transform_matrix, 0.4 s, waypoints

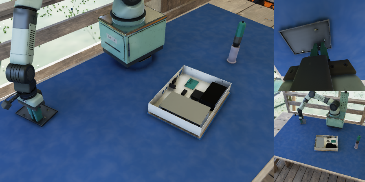R 60 -575 21, 0 0 -100, 95 31 0, 12. Camera 876 -760 830, -55 49 -68, 67 74 0
matrix: -0.305 0.952 0.002 0.060 0.952 0.305 -0.002 -0.575 -0.002 0.002 -1.000 0.021; gripper: 0.012

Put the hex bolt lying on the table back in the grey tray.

matrix: -0.274 0.962 0.002 0.023 0.962 0.274 -0.004 -0.586 -0.004 0.001 -1.000 0.042; gripper: 0.017
